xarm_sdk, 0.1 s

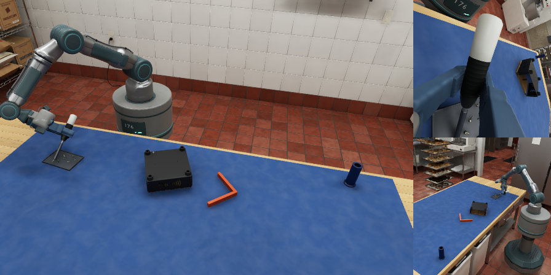R 500 -132 79, -36 72 -59, 44 69 57, 26. Base. Camera 1429 695 884, -79 -17 -59, -23 97 3
arm.set_servo_cartesian([500.2, -132.2, 78.9, 135.9, -34.5, 176.4])
arm.set_gripper_position(247)
base.move(0.0, 0.0, 0.0)

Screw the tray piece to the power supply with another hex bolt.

arm.set_servo_cartesian([500.0, -132.4, 78.6, 136.6, -34.9, 176.5])
arm.set_gripper_position(0)
base.move(0.0, -0.1, 0.0)
